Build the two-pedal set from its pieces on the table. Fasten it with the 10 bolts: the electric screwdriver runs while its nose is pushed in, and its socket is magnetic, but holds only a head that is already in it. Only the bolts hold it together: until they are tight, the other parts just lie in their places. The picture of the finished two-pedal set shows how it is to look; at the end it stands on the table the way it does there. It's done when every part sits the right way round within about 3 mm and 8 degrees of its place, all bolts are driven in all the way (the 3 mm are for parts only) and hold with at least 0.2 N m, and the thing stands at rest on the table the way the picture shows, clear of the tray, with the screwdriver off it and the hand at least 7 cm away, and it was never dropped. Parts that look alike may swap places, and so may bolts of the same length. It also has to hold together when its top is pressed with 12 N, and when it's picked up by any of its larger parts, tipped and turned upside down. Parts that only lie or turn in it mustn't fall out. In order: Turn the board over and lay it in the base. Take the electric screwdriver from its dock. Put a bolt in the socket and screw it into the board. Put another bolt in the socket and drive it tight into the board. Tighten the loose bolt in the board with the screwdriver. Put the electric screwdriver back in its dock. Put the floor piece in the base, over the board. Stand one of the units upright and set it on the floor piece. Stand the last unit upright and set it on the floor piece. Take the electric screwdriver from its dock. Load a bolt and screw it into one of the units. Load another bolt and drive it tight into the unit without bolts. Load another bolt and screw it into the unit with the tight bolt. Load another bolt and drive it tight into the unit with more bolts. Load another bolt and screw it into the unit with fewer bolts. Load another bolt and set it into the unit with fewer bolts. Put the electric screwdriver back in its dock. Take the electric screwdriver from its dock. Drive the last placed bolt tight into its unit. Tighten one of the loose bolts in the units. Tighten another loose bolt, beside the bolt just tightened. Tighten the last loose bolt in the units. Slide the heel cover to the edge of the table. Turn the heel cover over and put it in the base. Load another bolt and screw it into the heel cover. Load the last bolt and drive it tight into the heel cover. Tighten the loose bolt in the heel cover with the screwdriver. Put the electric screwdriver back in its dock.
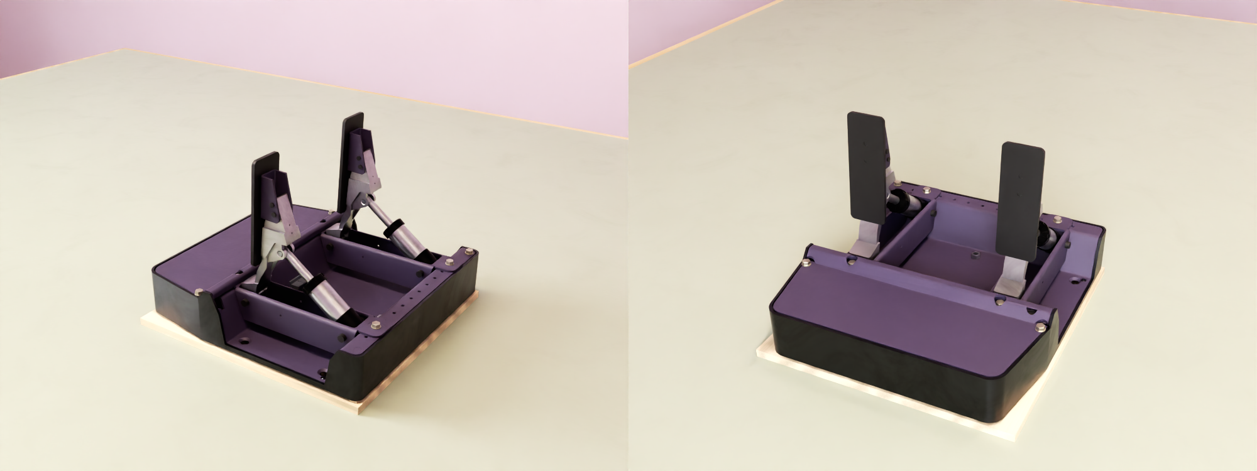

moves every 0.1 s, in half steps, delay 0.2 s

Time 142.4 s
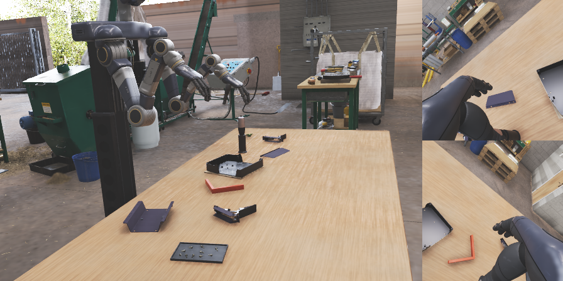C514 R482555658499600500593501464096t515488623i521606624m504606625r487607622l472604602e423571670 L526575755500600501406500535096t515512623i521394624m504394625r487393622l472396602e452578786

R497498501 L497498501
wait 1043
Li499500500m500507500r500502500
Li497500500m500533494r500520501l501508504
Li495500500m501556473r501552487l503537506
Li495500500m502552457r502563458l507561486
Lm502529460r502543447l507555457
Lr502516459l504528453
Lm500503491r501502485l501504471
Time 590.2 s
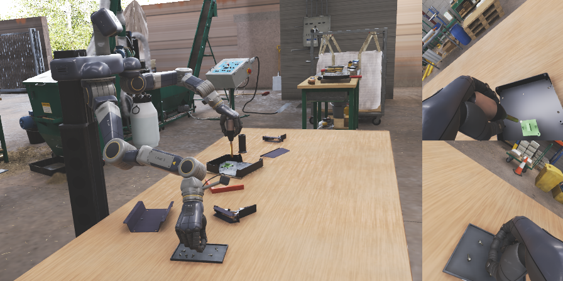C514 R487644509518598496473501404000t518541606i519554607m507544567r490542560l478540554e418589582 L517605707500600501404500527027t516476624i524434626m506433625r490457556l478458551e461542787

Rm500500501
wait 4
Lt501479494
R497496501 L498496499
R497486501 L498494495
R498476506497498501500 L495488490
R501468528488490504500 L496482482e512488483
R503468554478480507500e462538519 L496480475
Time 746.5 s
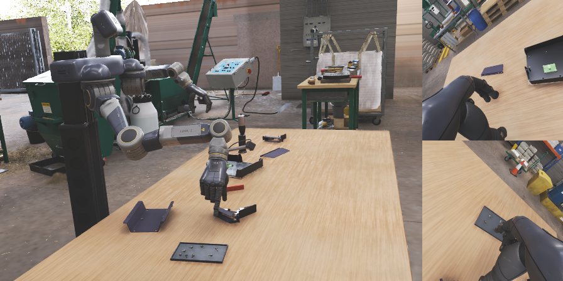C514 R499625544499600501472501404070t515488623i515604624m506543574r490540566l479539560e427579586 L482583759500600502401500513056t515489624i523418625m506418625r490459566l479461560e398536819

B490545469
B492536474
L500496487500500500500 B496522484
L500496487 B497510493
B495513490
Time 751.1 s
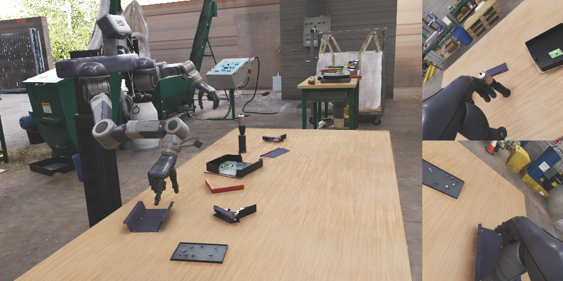C514 R456627571499600501450500413070t515488623i515604624m506543574r490540566l479539560e397581627 L491584785500600500407500536056t515489624i523418625m506418625r490459566l479461560e422536860

R497544501
R499530504499490497500
R499516508499474497500
R498506512500462500500
R497500514500454500500e446518496
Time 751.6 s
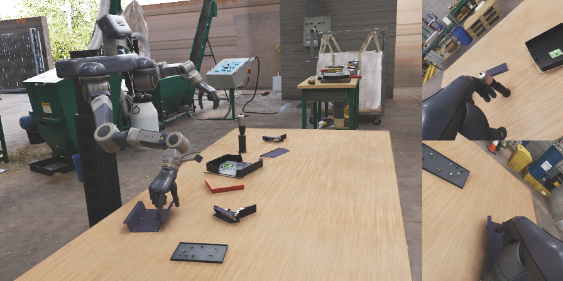C514 R456639571500600501455501411070t515488623i515604624m506543574r490540566l479539560e395586629 L491584785500600500407500536056t515489624i523418625m506418625r490459566l479461560e422536860

R497498516500450500500i500502499
R497500520500450500500t497500500
R497500522500452500500t494500500i503502500
R494500523501450498500t492500500i504503500
R492500525501448498500t491500500i505503500e442512509
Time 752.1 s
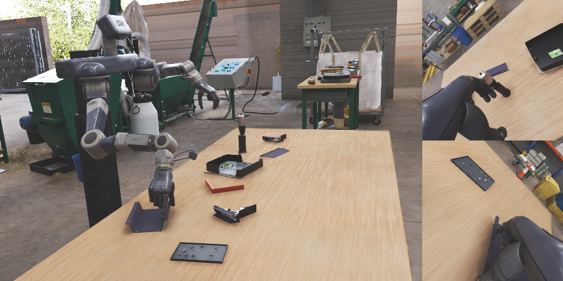C514 R456639575499600500492500400071t521487623i512604624m506543574r490540566l479539560e383590629 L491584785500600500407500536056t515489624i523418625m506418625r490459566l479461560e422536860

R488500523501448498500t490500499i506502500
R486500523500448500500t490501499
R484500522500448500500t490500500i506500501
R484500522502448501500e449498506
R481500519502448501500t492501500i505499501
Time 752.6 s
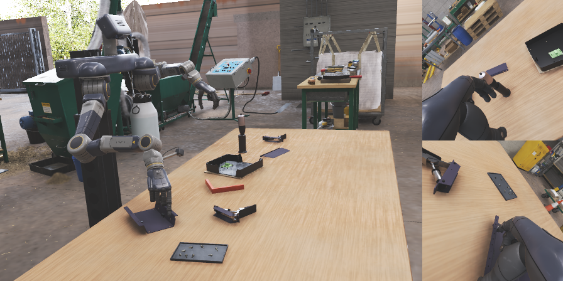C514 R453639582499600500540500408072t516488623i514607623m506543574r490540566l479539560e366595633 L491584785500600500407500536056t515489624i523418625m506418625r490459566l479461560e422536860

R480500516502448501500i505498501
R480500514502448501500
R476500513500448500500i505497502e461480495
R475500512500448500500
R473500510502448501500i504498501
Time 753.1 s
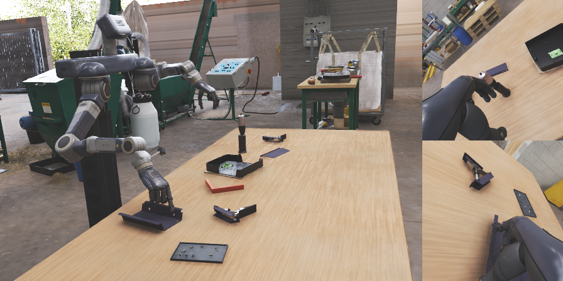C514 R448639586499600500576500435072t514487623i515606623m506543574r490540566l479539560e354592633 L491584785500600500407500536056t515489624i523418625m506418625r490459566l479461560e422536860

R474498508502448501500
R473498505502446501500
R472498501502446501500t495501500i503497502
R473500499500448500500
R473500499500448500500i502496502
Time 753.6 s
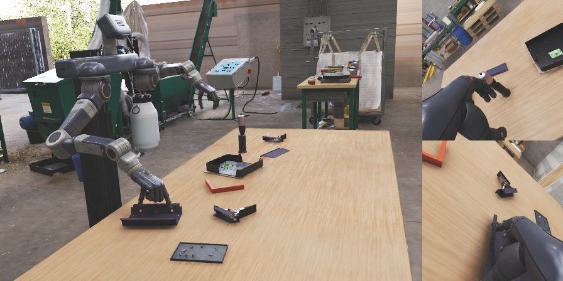C514 R442639588500600500596500471072t514487623i516607623m506543574r490540566l479539560e349588632 L491584785500600500407500536056t515489624i523418625m506418625r490459566l479461560e422536860

R473500497500448500500t495502500
R475500493499446502500e522476474
R475500492499446502500
R476500490500448500500
R477500486500448500500
